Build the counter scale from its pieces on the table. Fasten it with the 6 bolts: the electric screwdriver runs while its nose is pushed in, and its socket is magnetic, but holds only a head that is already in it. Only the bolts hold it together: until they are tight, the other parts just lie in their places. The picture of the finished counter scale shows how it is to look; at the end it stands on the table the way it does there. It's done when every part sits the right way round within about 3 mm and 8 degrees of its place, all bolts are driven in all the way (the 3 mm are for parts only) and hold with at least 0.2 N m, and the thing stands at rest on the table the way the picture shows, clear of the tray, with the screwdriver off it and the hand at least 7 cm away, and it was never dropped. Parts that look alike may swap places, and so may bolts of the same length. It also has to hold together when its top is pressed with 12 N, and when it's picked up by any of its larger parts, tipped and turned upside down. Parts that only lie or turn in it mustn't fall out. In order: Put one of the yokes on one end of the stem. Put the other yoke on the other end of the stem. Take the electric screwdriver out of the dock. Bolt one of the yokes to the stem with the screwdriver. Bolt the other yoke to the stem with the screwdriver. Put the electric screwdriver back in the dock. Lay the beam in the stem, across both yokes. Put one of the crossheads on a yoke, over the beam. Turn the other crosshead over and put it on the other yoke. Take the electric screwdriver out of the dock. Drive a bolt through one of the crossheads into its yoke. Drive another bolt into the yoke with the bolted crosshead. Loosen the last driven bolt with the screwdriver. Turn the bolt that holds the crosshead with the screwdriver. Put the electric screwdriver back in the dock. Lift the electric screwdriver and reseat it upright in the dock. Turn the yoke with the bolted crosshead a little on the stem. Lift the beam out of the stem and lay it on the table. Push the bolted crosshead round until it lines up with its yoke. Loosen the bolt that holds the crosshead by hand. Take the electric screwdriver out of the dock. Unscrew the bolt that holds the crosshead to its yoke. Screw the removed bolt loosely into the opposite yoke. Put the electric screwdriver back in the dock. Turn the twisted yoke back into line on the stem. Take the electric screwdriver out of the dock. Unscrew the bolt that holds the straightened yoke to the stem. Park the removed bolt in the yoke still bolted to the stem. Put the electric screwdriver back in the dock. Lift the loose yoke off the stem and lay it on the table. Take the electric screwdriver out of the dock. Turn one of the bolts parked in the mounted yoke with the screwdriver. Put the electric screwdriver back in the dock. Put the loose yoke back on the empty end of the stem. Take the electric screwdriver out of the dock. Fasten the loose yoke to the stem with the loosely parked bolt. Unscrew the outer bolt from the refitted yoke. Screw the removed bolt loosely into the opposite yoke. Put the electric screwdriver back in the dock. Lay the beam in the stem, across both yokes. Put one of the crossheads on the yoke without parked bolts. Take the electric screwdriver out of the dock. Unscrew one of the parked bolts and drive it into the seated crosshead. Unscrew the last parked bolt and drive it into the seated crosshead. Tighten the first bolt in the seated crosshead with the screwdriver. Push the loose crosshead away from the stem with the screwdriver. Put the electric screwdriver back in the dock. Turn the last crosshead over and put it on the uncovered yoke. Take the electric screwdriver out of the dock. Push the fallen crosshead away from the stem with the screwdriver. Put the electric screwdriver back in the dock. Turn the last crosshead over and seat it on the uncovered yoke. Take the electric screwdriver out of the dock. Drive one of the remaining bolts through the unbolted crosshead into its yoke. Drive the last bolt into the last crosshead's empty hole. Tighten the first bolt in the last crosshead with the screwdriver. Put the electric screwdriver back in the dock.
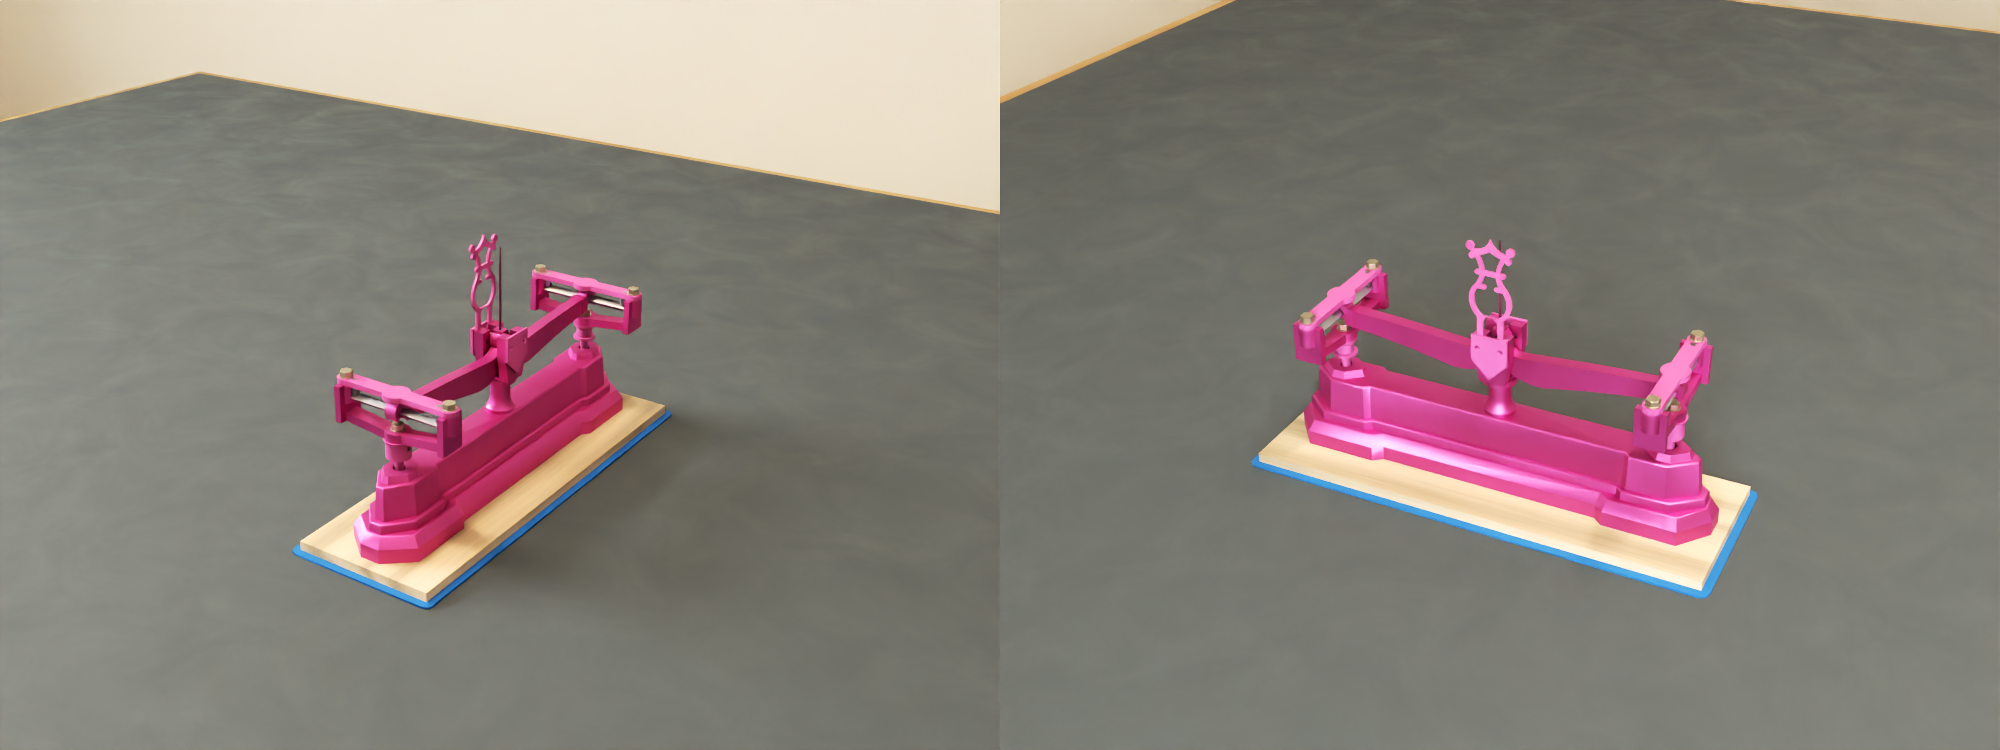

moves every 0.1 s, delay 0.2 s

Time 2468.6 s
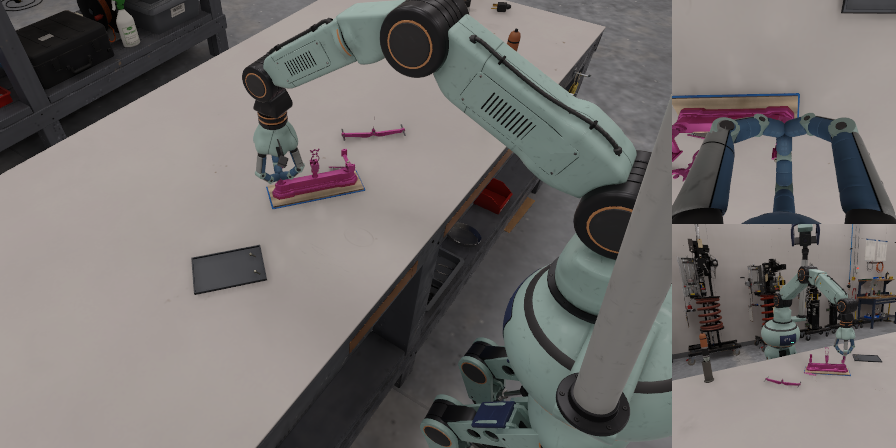C546 R465693465500600500403500525000t500493634i507504634m493504633e530589424

Rt500517485i478487478m522487478
Rt500518485i478487477m522487477
Rt500518484i477487476
Ri477486475m523486476
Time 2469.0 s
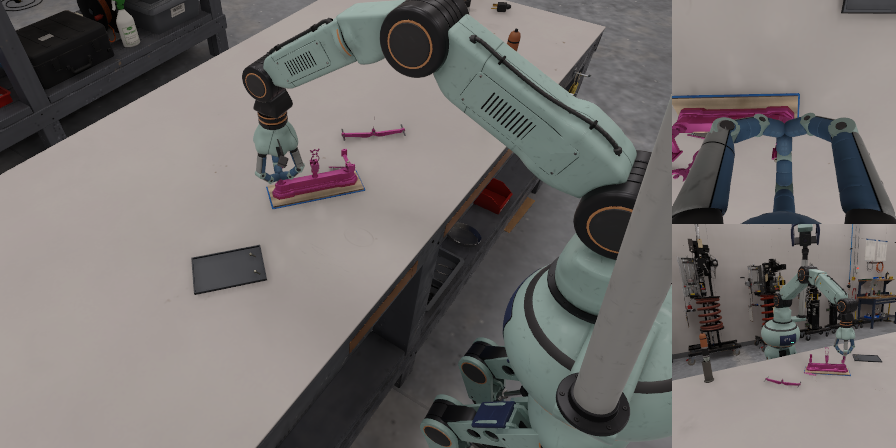C546 R465693465500600500403500525000t500493633i507504634m493505633e530589424

Rt500519483i476486474m524486475
Rm524486474
Rt500520482i475485473m524485473
Ri475485472m525485473
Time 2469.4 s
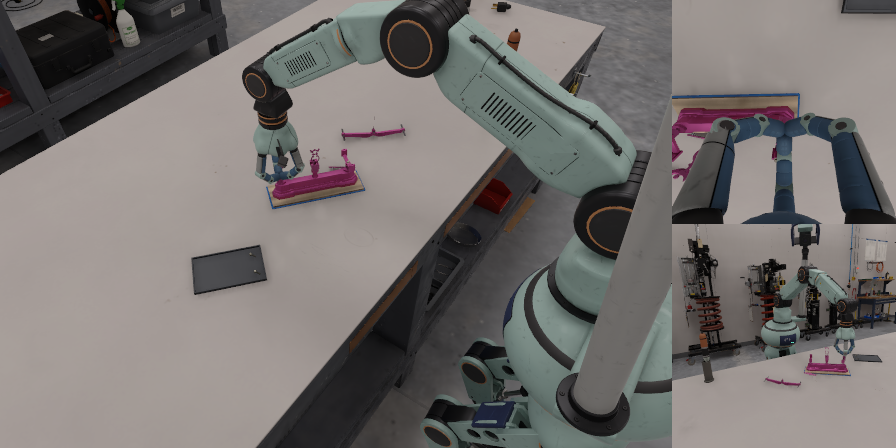C546 R465693465500600500403500525000t500493634i507504634m493505633e530589424

hold
hold
hold
hold
